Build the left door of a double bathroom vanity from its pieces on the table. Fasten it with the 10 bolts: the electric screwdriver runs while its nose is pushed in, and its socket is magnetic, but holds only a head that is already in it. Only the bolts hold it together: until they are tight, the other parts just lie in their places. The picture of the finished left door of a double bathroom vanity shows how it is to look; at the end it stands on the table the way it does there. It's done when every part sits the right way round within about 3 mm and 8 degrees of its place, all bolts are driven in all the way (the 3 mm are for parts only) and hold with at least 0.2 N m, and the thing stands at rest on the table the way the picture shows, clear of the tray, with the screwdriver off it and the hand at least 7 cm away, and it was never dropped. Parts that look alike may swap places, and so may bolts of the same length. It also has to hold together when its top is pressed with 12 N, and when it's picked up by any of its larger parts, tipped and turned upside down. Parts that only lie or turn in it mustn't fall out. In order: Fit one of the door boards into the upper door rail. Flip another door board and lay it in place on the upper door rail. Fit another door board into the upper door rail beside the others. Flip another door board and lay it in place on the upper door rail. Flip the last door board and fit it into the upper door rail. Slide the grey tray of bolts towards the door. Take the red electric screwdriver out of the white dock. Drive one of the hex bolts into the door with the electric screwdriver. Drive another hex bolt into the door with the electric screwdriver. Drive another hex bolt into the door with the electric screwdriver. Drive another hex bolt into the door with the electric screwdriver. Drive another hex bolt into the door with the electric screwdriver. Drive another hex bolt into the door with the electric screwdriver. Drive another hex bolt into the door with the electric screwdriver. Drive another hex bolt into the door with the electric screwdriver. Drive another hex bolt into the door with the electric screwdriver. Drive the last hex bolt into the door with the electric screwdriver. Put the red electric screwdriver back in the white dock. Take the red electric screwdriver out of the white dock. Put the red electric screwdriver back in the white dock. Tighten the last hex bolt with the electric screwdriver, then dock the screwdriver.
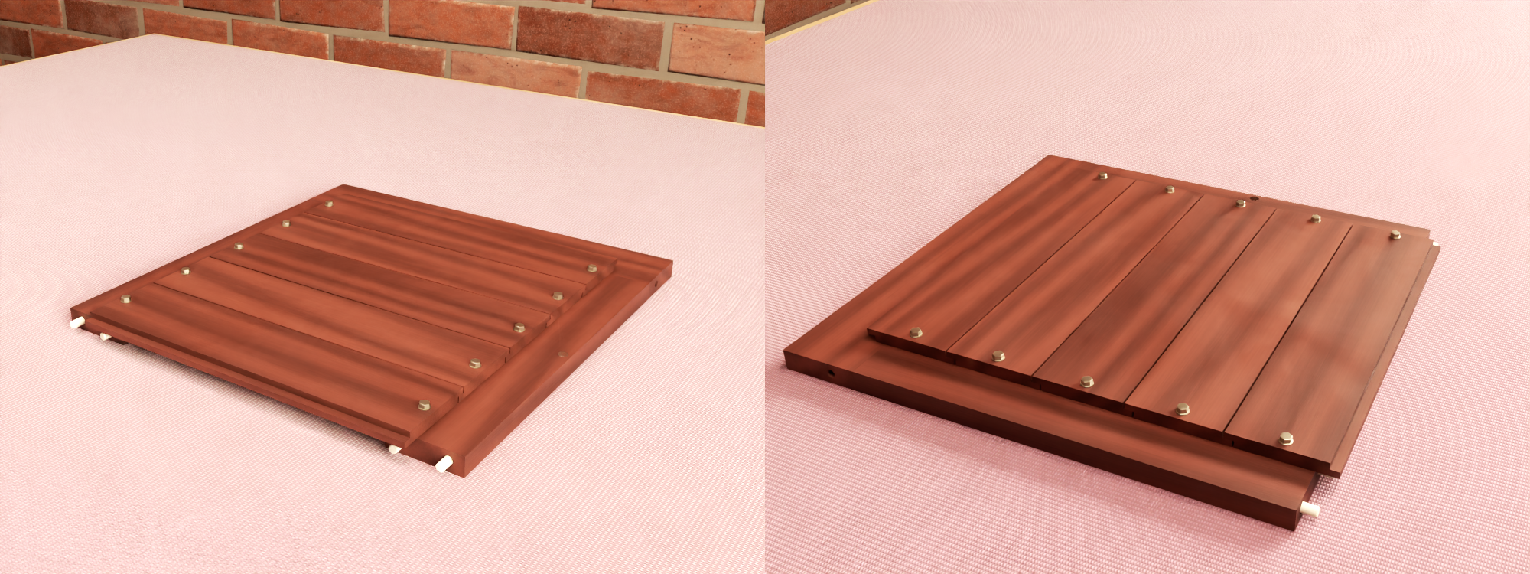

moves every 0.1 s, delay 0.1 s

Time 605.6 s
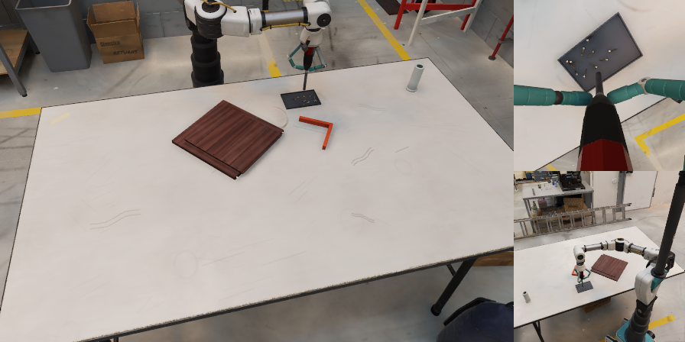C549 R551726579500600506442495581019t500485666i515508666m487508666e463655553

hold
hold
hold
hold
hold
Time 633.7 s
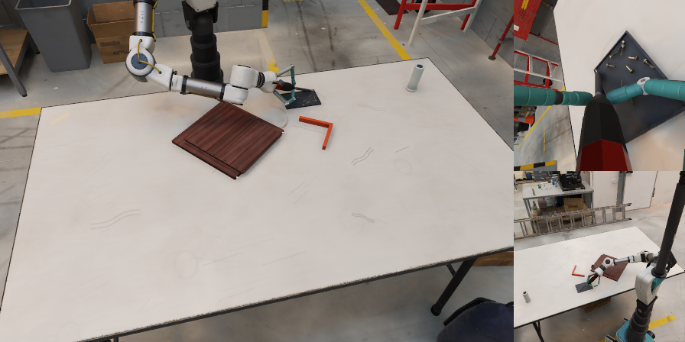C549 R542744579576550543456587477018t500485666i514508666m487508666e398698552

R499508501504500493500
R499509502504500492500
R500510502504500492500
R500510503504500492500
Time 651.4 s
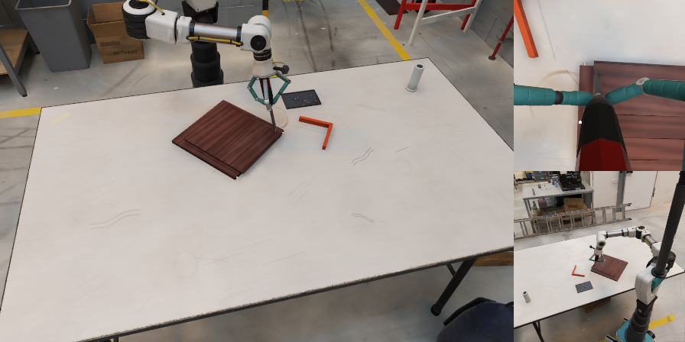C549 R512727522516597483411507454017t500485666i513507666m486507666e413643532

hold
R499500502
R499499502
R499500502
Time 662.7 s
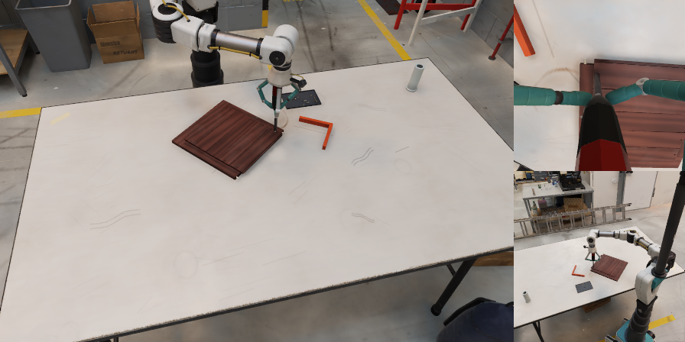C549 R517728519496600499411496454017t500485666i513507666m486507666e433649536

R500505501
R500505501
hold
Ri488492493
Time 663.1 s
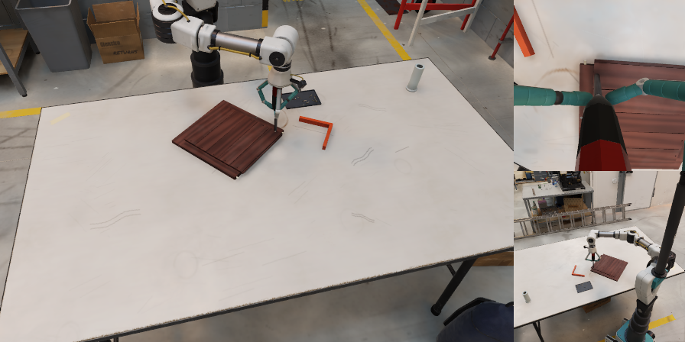C549 R517729519496600499411496454017t500485666i513507666m486507666e433649536

hold
hold
hold
R500503501
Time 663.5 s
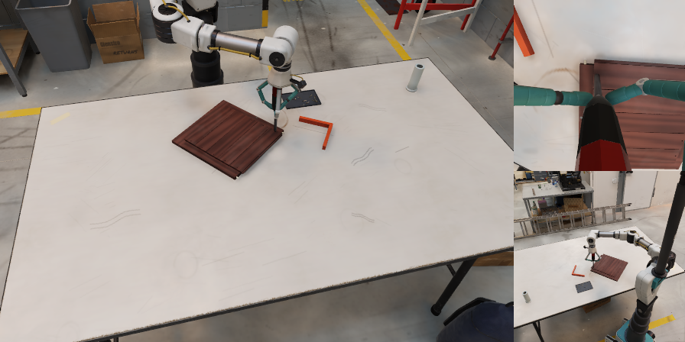C549 R517729519496600499411496454017t500485666i513507666m486507666e433650536

hold
Rt500511494
hold
hold
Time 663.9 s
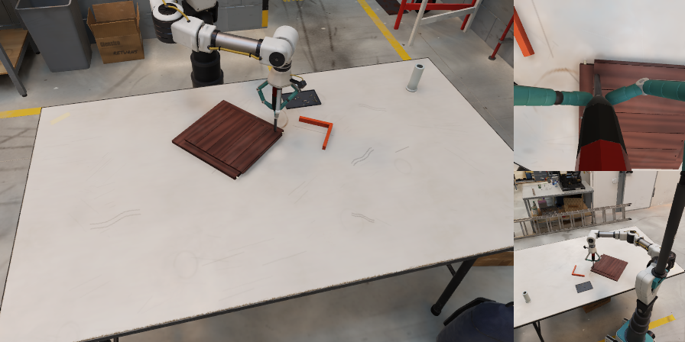C549 R517729519496600499411496454017t500485666i513507666m486507666e433650536

R500504501
hold
hold
hold
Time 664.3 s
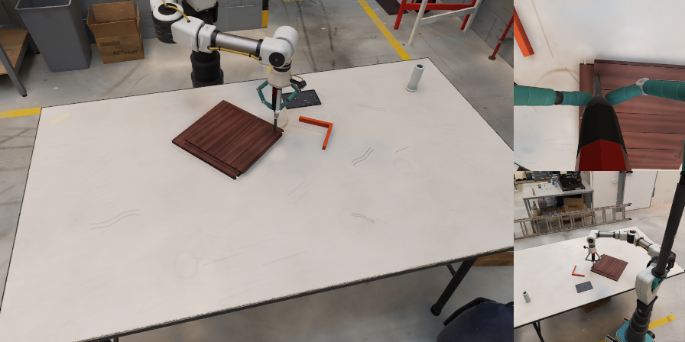C549 R517729519496600499411496454017t500485666i513507666m486507666e433650536

hold
hold
hold
hold
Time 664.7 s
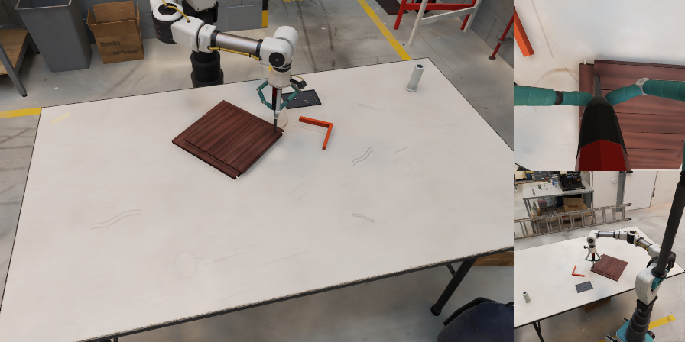C549 R517729519496600499411496454017t500485666i513507666m486507666e433650536

hold
R500504501
hold
hold
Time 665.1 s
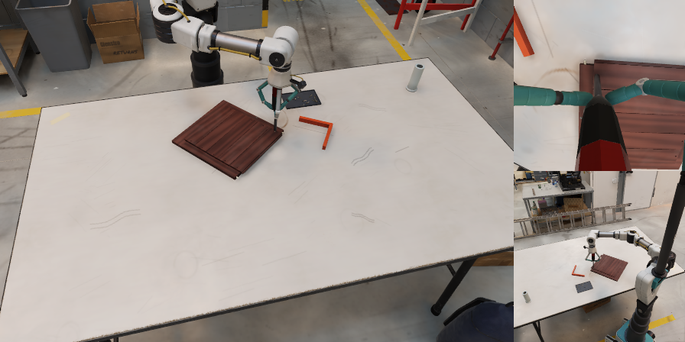C549 R517729519496600499411496454017t500485666i513507666m486507666e433650537

hold
hold
hold
hold
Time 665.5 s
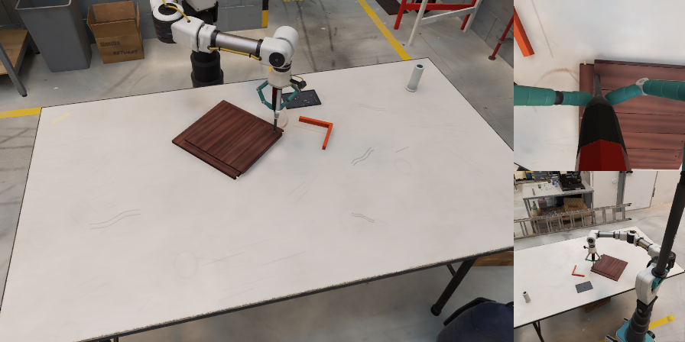C549 R517729519496600499411496454017t500485666i513507666m486507666e433650537

hold
hold
hold
hold
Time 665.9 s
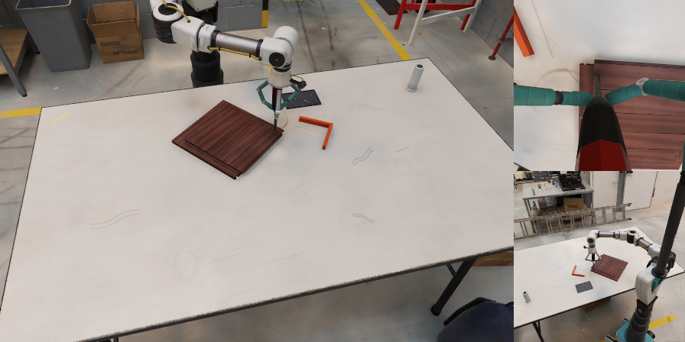C549 R517729519496600499411496454017t500486666i513507666m486507666e433650537

R500505501
R500507501
hold
R500507502
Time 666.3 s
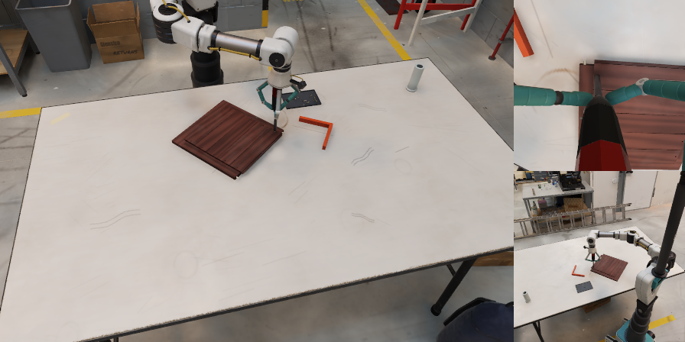C549 R517730519496600499411496454017t500486666i513507666m486507666e433650537

hold
hold
hold
hold
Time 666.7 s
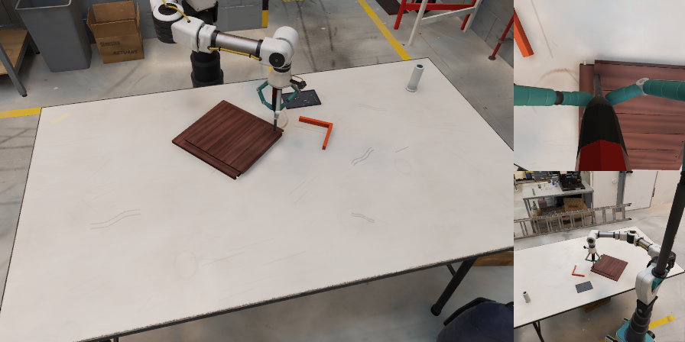C549 R517730519496600499411496454017t500486666i513507666m486507666e433650537

hold
hold
R500506501
R500507501
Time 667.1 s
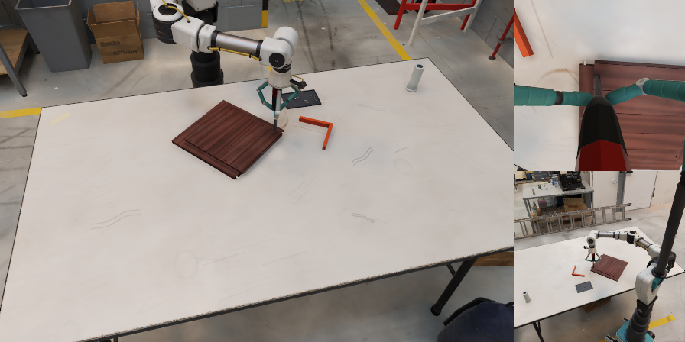C549 R517730519496600499411496454017t500486666i513507666m486507666e433650537

hold
hold
hold
hold
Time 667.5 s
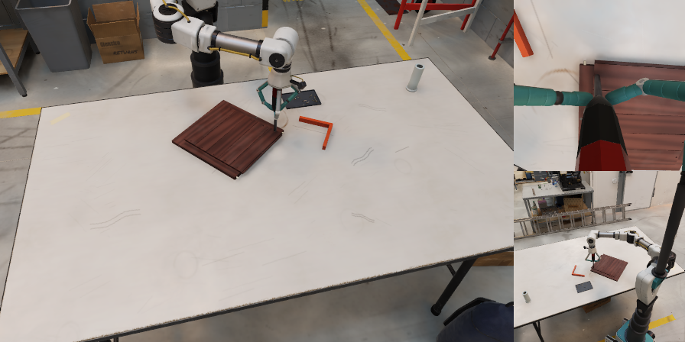C549 R517730519496600499411496454017t500486666i513507666m486507666e434650537

hold
hold
hold
hold
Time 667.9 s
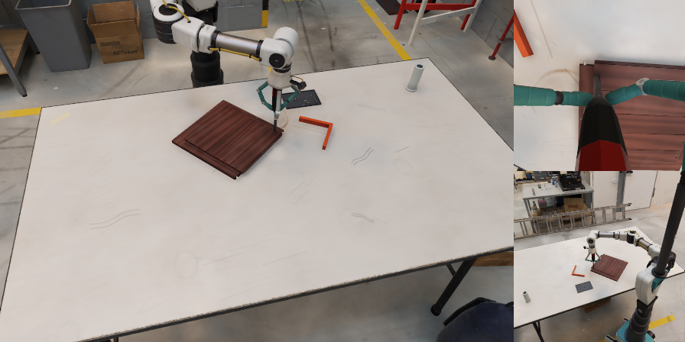C549 R517730519496600499411496454017t500486666i513507666m486507666e434650537

hold
hold
hold
hold
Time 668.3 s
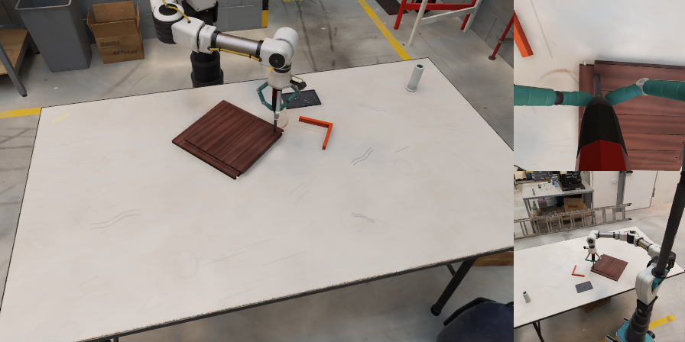C549 R517730519495600499411496454017t500486666i513507666m486507666e434650537

hold
hold
R500506502
hold
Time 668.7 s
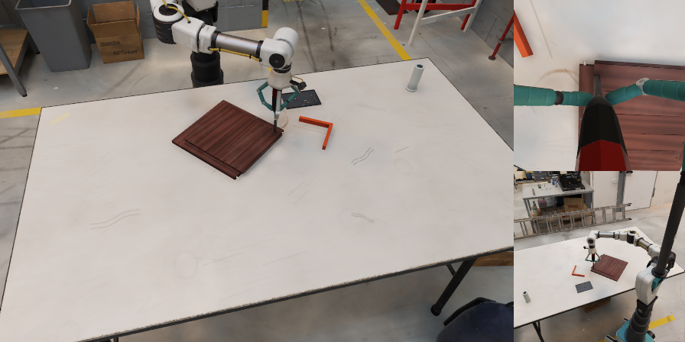C549 R517731519495600499411496454017t500486666i513507666m486507666e434650537

hold
R500506501
hold
hold
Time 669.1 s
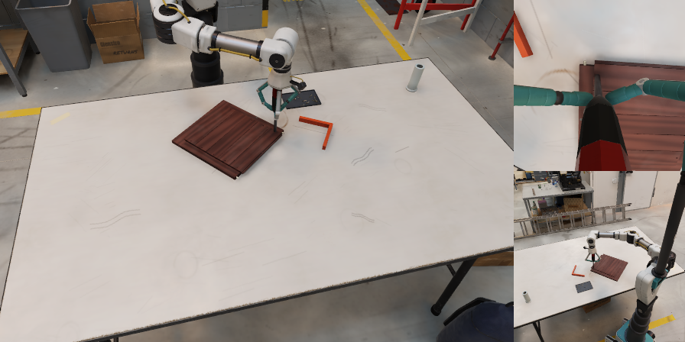C549 R517731519495600499411495454017t500486666i513507666m486507666e434650537

hold
hold
hold
hold
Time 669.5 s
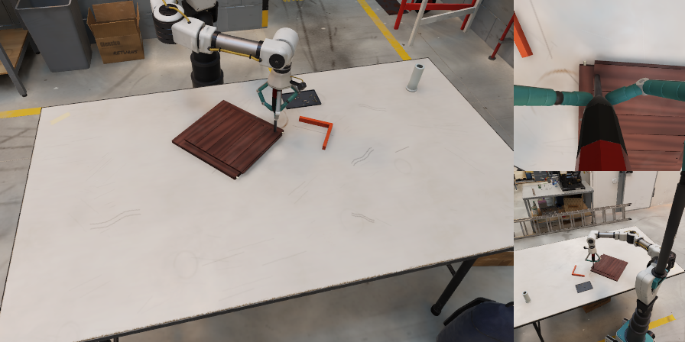C549 R517731519495600499411496454017t500486666i513507666m486507666e434650537

hold
hold
hold
hold
